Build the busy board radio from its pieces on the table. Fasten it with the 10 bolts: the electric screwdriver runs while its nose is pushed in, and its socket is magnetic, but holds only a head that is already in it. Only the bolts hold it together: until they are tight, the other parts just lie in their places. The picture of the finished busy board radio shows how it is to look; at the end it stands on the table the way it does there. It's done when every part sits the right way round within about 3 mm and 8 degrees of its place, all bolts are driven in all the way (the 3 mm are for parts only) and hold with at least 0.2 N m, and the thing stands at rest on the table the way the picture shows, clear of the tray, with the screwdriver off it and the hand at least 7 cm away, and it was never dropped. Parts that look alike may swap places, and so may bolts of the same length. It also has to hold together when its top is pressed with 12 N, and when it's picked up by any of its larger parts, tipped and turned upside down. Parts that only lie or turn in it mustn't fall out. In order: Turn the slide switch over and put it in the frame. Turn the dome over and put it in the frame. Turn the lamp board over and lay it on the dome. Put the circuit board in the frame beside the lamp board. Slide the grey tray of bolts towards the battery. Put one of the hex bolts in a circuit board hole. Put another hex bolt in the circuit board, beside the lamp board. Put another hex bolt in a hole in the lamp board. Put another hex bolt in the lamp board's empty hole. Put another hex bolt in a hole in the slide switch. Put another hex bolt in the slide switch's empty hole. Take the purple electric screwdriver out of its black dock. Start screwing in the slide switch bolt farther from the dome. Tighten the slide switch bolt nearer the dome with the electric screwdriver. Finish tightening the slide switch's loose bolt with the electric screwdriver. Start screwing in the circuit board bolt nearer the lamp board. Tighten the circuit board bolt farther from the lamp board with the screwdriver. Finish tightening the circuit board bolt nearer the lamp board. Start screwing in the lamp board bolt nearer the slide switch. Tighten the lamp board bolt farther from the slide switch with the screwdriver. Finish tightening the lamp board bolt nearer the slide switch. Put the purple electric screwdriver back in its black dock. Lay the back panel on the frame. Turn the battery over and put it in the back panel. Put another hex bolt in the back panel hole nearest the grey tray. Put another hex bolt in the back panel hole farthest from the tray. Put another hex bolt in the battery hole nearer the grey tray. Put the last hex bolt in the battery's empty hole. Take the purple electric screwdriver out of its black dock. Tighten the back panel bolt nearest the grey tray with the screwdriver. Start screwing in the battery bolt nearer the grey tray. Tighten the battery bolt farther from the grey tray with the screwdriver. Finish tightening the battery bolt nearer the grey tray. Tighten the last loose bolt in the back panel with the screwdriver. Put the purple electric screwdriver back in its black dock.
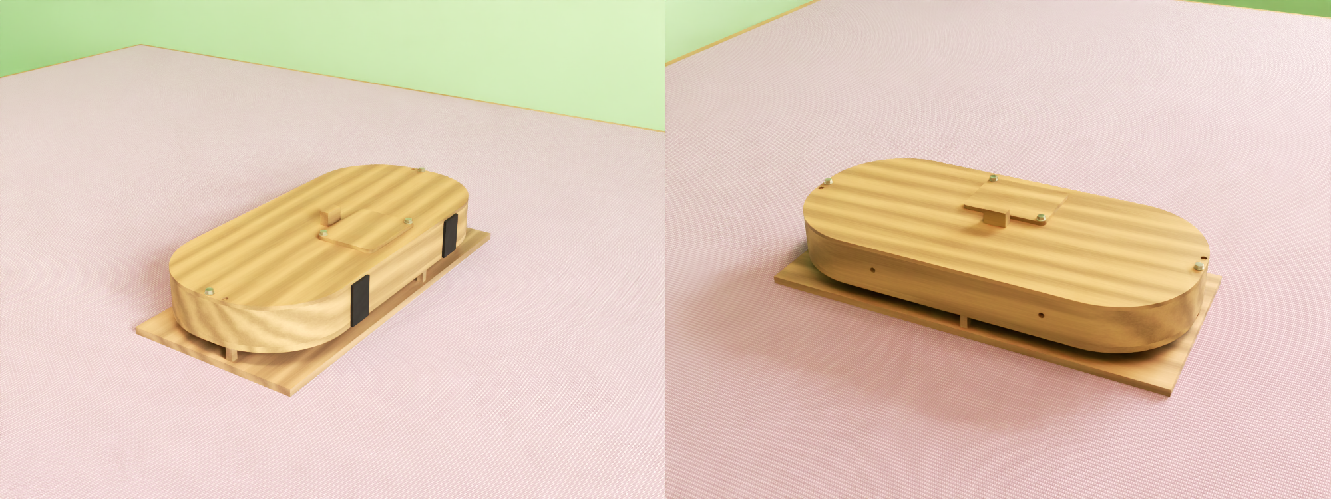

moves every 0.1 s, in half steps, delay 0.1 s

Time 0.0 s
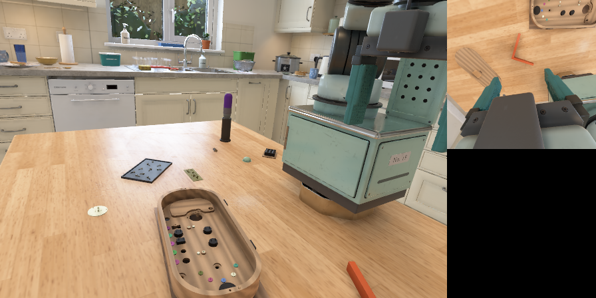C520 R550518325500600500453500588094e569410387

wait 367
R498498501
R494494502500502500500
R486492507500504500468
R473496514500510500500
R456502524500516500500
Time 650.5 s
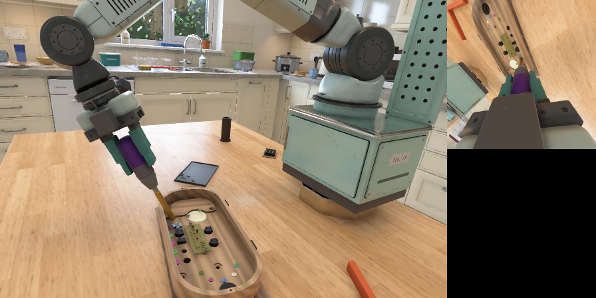C520 R465553367545589503411545495035e497458403

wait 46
R502496499
R504492499
R510488499500498506500
R518486496500498513500
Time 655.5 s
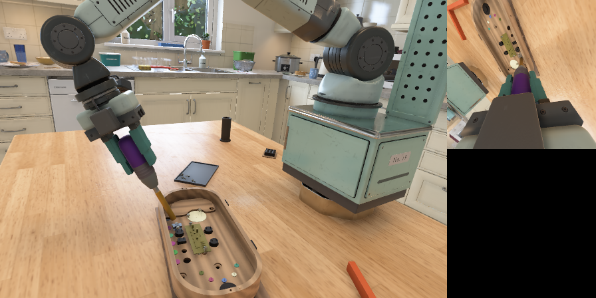C520 R466553367545589503411545495035e497457403

R528482494499496522500
R536482494500496530500
R544482493498498535500
R550486491497500539500
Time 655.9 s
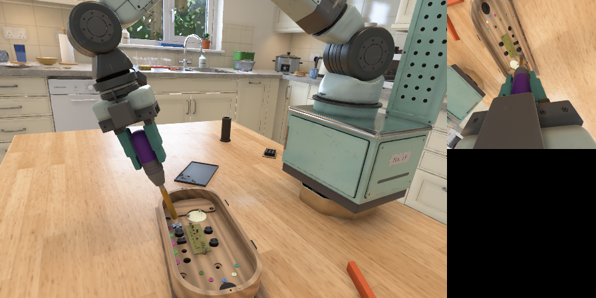C520 R471550366531595504405532493035e504445403

R548490491496500537500
R542496492496502529500
R530502496497502520500
R518506496498502513500
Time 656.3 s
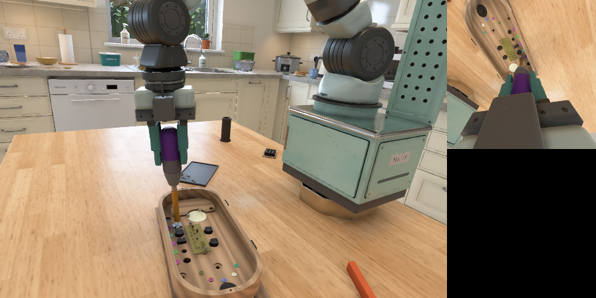C520 R480549365506600501400506493035e518430401

R508506497
R503506501
R500504500
R500502500
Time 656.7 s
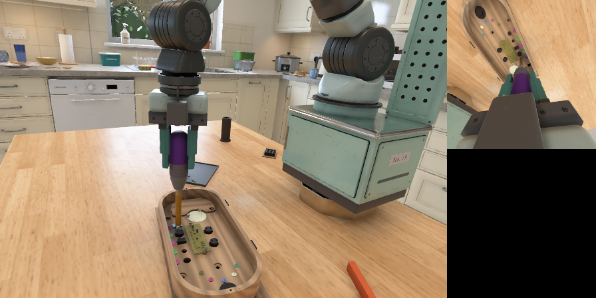C520 R483550364500600501400500494035e521428399

hold
R500498500498500501500
hold
hold
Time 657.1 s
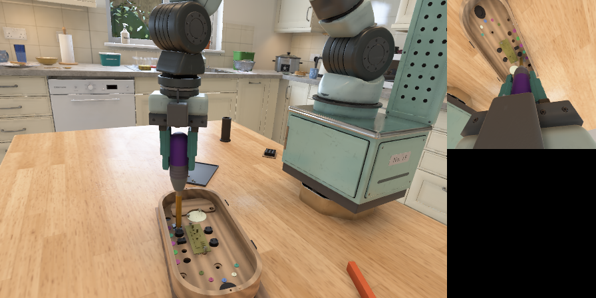C520 R483551364500600500400500494035e520428399

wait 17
R499500503
hold
hold
R500502500
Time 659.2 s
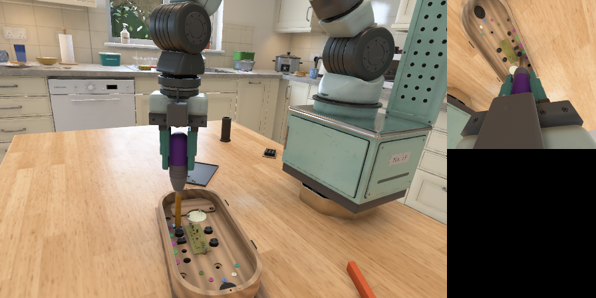C520 R483551365500600500400500494035e520428399

R500504500
R500504500
R500504500
hold
